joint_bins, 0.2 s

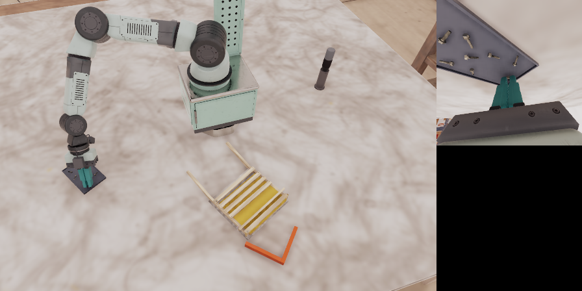R joints 111 75 42 94 -34 18 -56, 174 -543 21, 49 -8 -87, 17 99 0, 6. Camera 901 -280 1010, -59 19 -78, 30 95 0

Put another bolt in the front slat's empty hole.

128 127 128 129 128 128 128 14
